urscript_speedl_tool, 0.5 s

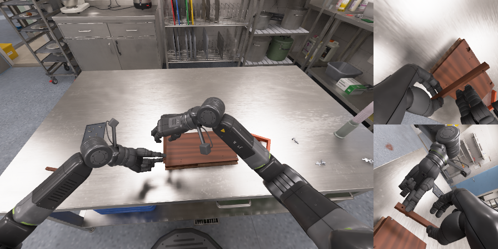R -78 459 342, -25 93 27, -97 -22 -12, 24, tips 15 28 124, 24 66 125, 6 67 125, -10 40 66, -21 39 60. L -90 506 295, 97 22 12, 25 -93 -27, 6, tips 15 -36 124, 23 -57 125, 6 -57 125, -10 -43 56, -22 -42 51. Base. Camera 604, 0 74 67, 100 0 0

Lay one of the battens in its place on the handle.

speedl(in_tool([0.008, -0.004, 0.041, -0.05, 0.00, 0.01]), a=5) # right
rq_move(191) # right
set_thumb([0.000, 0.000, 0.000]) # right
set_index([0.000, 0.000, 0.000]) # right
set_middle([0.000, 0.000, 0.000]) # right
set_ring([0.000, 0.000, 0.000]) # right
set_little([0.000, 0.000, 0.000]) # right
speedl(in_tool([0.000, 0.000, 0.000, 0.00, 0.00, 0.00]), a=5) # left
rq_move(255) # left
set_thumb([0.000, 0.000, 0.000]) # left
set_index([0.000, 0.000, 0.000]) # left
set_middle([0.000, 0.000, 0.000]) # left
set_ring([0.000, 0.000, 0.000]) # left
set_little([0.000, 0.000, 0.000]) # left
set_base([0.000, 0.000, 0.000])
